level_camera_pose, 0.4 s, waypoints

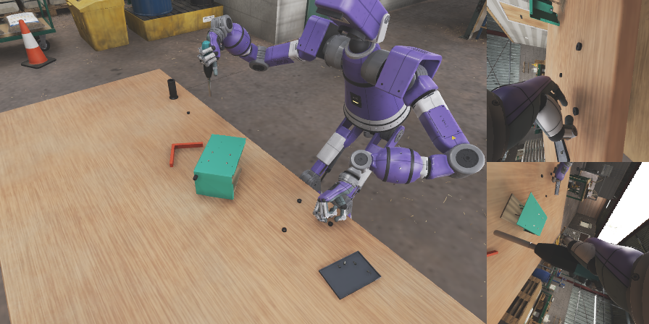R -179 490 1137, -79 34 -52, 55 0 -84, 0, tips 65 96 78, 21 36 85, 5 31 77, -12 23 56. L 283 828 662, 5 74 -68, 100 2 10, 13, tips 17 -27 106, 18 -66 108, 7 -44 74, -10 -40 66. Base. Camera 845, 0 65 76, 100 0 0
R455623534421534448555500416000t500500500i500500500m500500500r500500500 L571707416505574432600502510013t500500500i500500500m500500500r500500500 B500500500

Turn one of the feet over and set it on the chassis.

R455622534422535448555500416000t499499502i500500491m500502492r500505494 L571709416506564424599502510012m500500499
